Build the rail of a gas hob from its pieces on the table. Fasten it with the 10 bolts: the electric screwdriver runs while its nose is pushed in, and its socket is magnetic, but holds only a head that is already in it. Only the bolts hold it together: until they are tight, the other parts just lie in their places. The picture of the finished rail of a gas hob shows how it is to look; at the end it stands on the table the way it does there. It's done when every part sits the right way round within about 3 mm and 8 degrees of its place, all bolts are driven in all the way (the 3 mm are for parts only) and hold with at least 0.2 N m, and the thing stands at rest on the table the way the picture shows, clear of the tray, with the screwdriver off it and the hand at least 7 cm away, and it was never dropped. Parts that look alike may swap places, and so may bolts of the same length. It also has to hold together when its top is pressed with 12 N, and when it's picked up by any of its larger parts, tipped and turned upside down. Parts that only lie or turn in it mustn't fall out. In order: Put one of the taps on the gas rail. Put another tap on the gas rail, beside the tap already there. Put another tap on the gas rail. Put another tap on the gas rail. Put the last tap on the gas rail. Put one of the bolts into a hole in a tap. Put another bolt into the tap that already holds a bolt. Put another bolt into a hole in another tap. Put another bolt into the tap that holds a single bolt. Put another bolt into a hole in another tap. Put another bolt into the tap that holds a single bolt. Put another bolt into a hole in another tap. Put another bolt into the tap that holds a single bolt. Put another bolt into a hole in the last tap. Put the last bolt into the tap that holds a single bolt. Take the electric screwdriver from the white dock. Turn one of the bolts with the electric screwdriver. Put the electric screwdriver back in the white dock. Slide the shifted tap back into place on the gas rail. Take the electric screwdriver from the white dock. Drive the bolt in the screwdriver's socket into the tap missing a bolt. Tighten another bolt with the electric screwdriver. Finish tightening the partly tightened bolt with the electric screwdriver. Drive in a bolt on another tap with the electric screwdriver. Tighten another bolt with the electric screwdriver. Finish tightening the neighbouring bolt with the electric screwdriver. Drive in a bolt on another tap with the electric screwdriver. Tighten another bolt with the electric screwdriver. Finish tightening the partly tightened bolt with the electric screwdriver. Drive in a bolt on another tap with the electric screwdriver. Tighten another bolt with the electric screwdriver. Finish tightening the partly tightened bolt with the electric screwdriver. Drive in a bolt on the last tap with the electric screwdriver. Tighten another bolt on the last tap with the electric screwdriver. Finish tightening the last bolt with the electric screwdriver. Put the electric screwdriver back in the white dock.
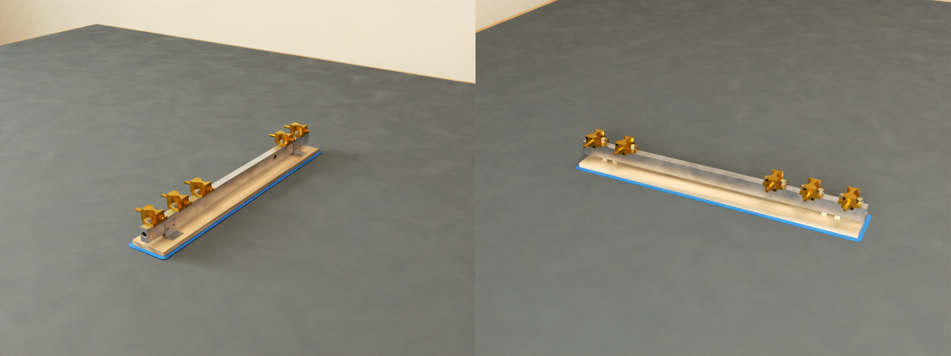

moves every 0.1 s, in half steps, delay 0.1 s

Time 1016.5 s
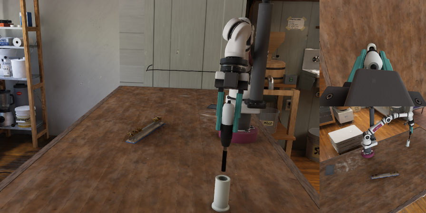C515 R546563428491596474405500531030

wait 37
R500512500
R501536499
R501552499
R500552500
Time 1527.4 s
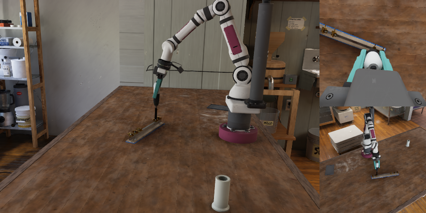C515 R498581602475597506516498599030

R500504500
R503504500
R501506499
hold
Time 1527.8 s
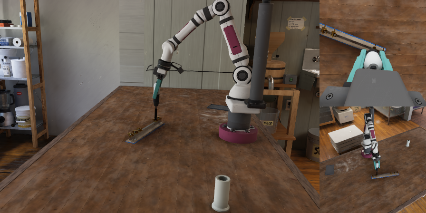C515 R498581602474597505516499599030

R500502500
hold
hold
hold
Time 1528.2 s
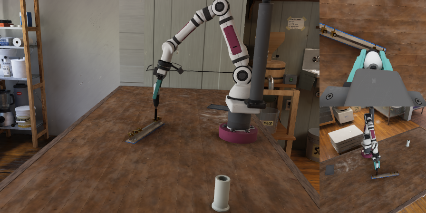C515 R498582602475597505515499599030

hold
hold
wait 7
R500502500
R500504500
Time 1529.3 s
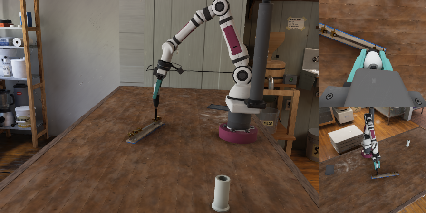C515 R498582601475597505516499599030

R501506501
R501506501
R500506500
hold
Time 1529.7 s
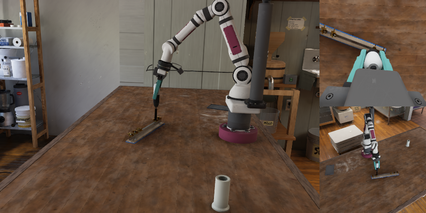C515 R498582602475597505516499599030

R501506499
hold
hold
R501506501
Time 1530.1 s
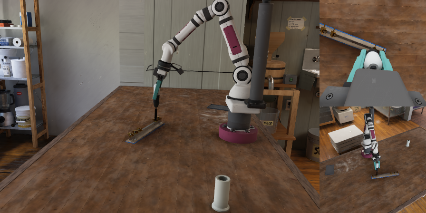C515 R498582601474597506515498599030

hold
R500506500
R500506500
hold
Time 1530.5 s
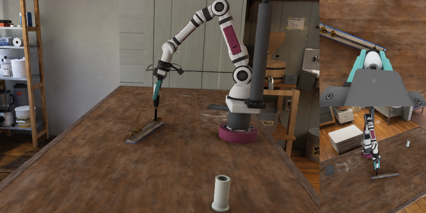C515 R498583601475597505516498599030

hold
hold
hold
hold
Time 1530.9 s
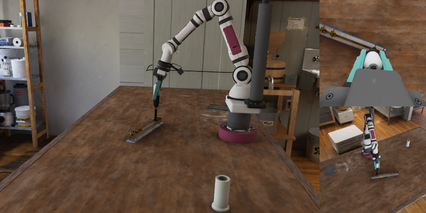C515 R498583602475597505516499599030

hold
hold
hold
hold
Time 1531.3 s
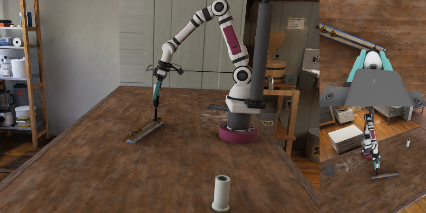C515 R498583602475597505516499599030

hold
hold
hold
R500506500
hold
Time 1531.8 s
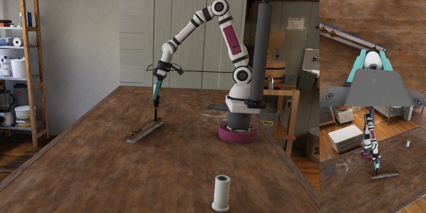C515 R498583602475597505516499599030

hold
hold
hold
hold
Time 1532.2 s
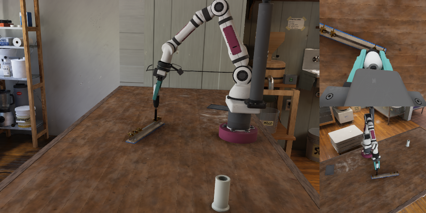C515 R497583601475597505515498599030

hold
hold
hold
hold
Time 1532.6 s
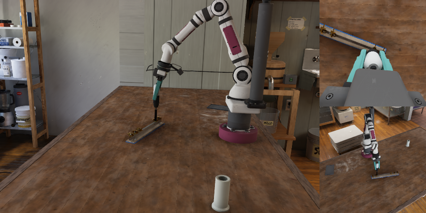C515 R497583601475597505516498599030

hold
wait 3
R501500501
R501496501
R500494500
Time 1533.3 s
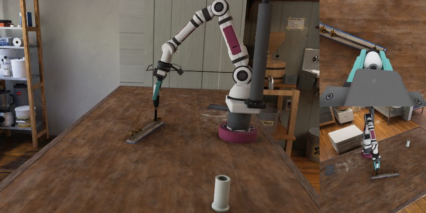C515 R498583602475597505515499599030

R500490500
R500488500
R500494500
hold
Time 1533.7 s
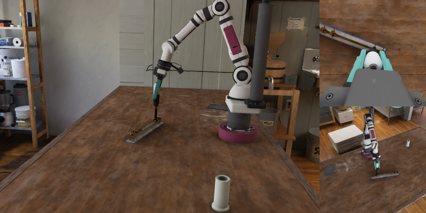C515 R498581602475597506515498599030

hold
R500498500
hold
hold
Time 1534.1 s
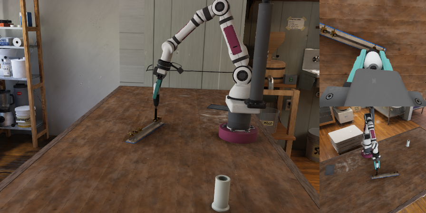C515 R498581602475597506515498599030

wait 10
R501496499
R501494499
R500492500
hold
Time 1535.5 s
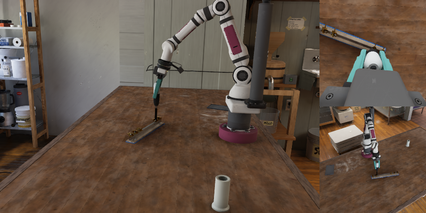C515 R498581601475597506516498599030

hold
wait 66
R501496501
R501486501
R501478501
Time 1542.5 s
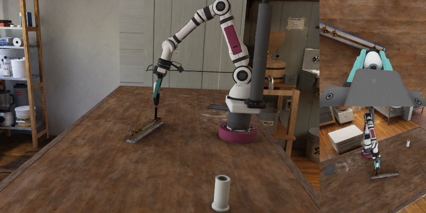C515 R498580602475597505516498599030

R500478506499500499500
R500484511
R499492516497500500500
R499494518497500500500
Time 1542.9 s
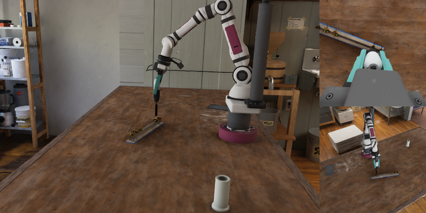C515 R498576603475597505515499599030

R500496517497500497500
R500498514497500497500
hold
hold
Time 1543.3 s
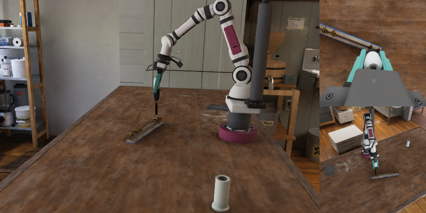C515 R498576606477597502515502599030

hold
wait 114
R500500500
R503510500
R506518500
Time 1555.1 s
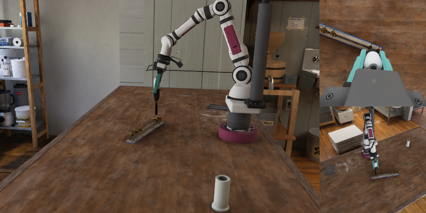C515 R498576606476597502515502599030

R504520501
R503514500
R501506501
hold
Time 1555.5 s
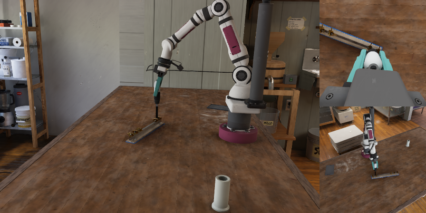C515 R498580607477597502515502599030

hold
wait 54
R501502499
R500504497
R499504499
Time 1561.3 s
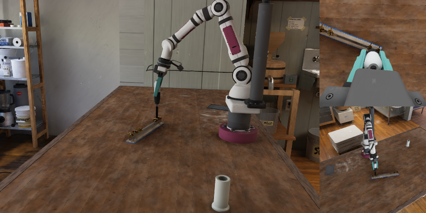C515 R499580607477597502515502599030

R499504499
R499504499
R500506497
R499506499
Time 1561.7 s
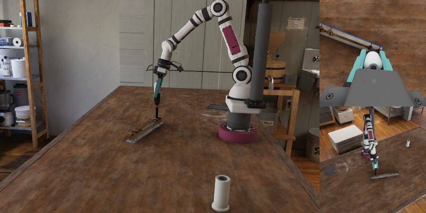C515 R498581606477597502515501599030

hold
hold
hold
hold
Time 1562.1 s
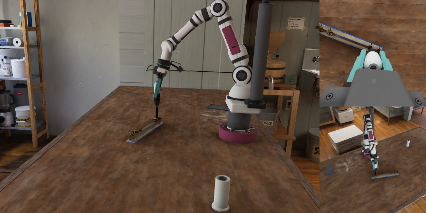C515 R498581606477597502515501599030

hold
hold
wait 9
R500506500
hold
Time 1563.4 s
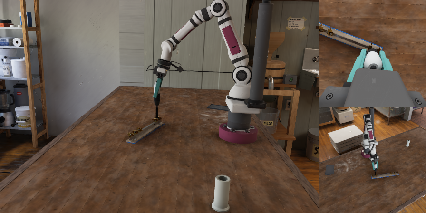C515 R498581606477597502515501599030

hold
R499506499
R499506499
hold
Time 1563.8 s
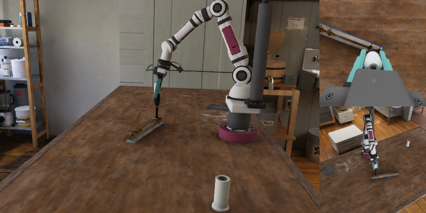C515 R498582606477597502515501599030

R500506500
hold
R500506500
R499506499
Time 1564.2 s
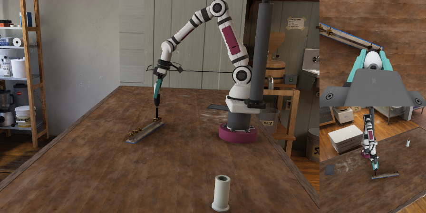C515 R498582606477597502515501599030

hold
R499506499
hold
R500506500
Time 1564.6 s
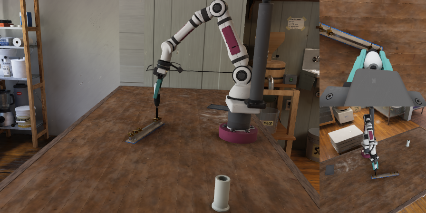C515 R498582606477597502515501599030

hold
hold
hold
hold
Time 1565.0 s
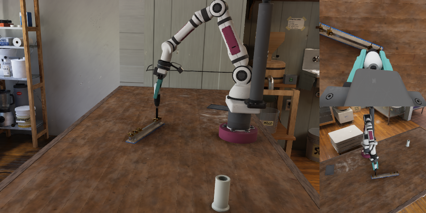C515 R498583606477597502515501599030

hold
hold
hold
hold
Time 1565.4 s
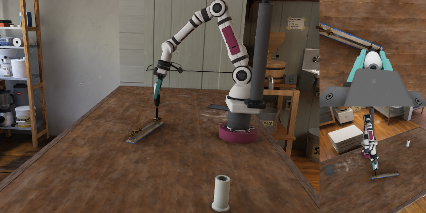C515 R498583606477597502515501599030

hold
hold
hold
R499506499
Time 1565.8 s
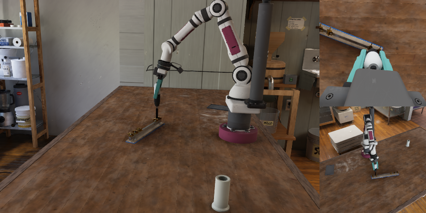C515 R498583606477597502515501599030

hold
R499506499
R500506500
hold
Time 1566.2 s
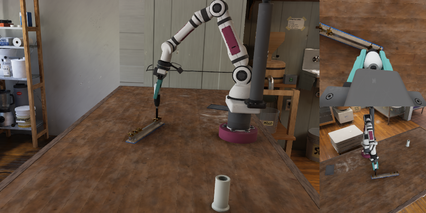C515 R498583606477597503515501599030

R500506500
hold
R499508499
hold
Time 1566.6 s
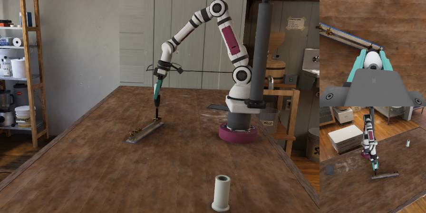C515 R498583606477597502515501599030

hold
hold
R500508500
hold
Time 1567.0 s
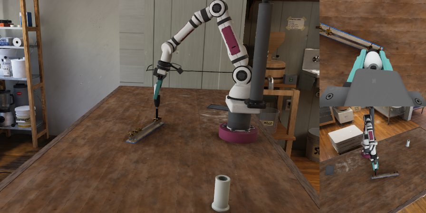C515 R498583606477597503515501599030

hold
hold
hold
R500508500
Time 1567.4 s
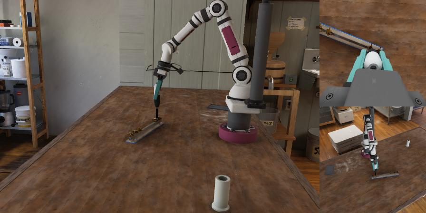C515 R498584606477597502515501599030

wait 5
R500508500
hold
hold
hold
hold
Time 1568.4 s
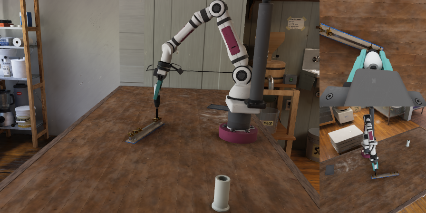C515 R498584606477597502515502599030

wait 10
R499506499
R499500499
R500494497
R501496499
R501500499499500501500
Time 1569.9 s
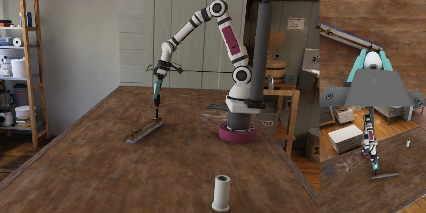C515 R498583606477597503515501599030

R500500500499496501500
R499498499499494501500
R499496499
R499492499500498500500
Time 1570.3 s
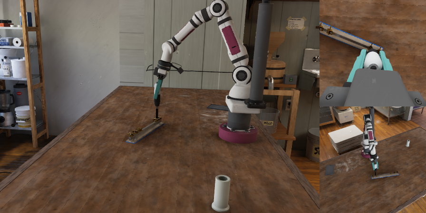C515 R498583606476597502513501599030

R499488499
R499486499
R500490500
hold
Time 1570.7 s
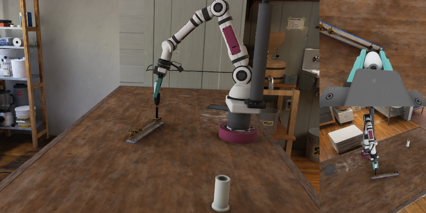C515 R498581606476597502512501599030

R500498500499500501500
hold
hold
hold
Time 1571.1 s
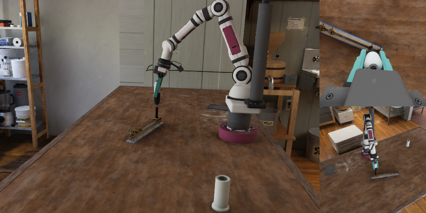C515 R498581606476597501512502599030

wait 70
R500494494
R498486484503504500500
R496486479504506501500
R494498480506504503500
R496506484
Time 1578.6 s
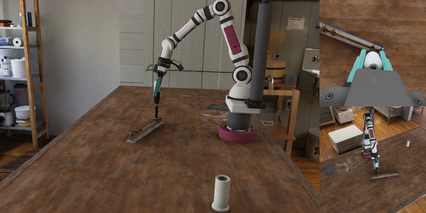C515 R498579603475597504515500599030

R498504490
hold
hold
hold
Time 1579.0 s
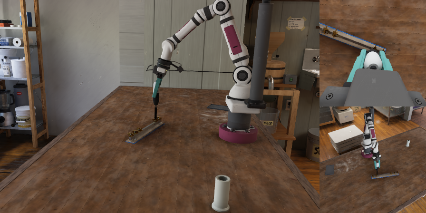C515 R497580601475597505515498599030

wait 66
R500500500
R501502501
R501504501
R500504503
hold
